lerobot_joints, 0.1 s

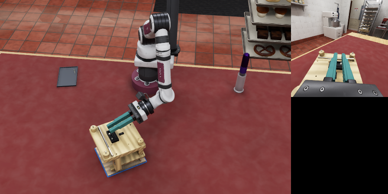R joints -18 42 120 -124 83 -41, 455 -88 170, 55 -79 -27, -83 -56 -3, 14. Camera 1340 169 1224, -71 -10 -70, -13 99 -1
{"j1.pos": -18.0, "j2.pos": 42.2, "j3.pos": 119.7, "j4.pos": -124.4, "j5.pos": 82.9, "j6.pos": -41.0, "grip.pos": 17}

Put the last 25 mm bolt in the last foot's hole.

{"j1.pos": -16.0, "j2.pos": 35.2, "j3.pos": 124.3, "j4.pos": -115.6, "j5.pos": 79.0, "j6.pos": -43.2, "grip.pos": 17}
